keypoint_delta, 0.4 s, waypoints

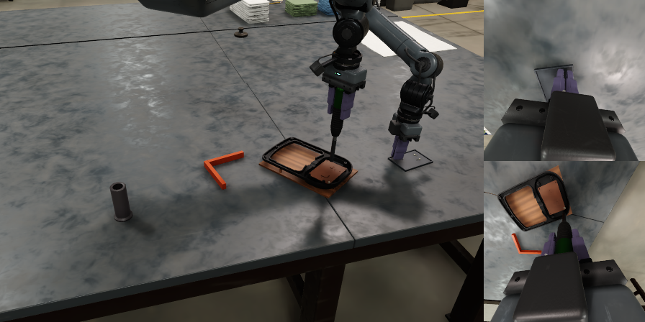R 249 510 982, 0 100 0, 65 0 -76, 31. L 486 732 1122, -5 100 -1, -14 0 99, 6. Base. Camera 758, 0 56 83, 100 0 0

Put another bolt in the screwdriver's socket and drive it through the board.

R500499500520500477481500523 L505505501499500504501500495
